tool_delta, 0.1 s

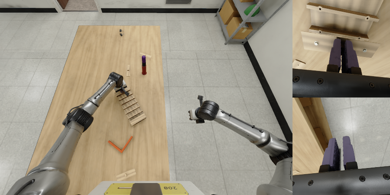R 299 661 126, 0 100 1, 100 0 0, 10. L -201 774 370, 0 100 -1, -86 0 -50, 7. Base. Head 0 69. Camera 1612, 0 93 37, 100 0 0

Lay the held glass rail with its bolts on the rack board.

R500500500 L499500505500500500493 B500500500
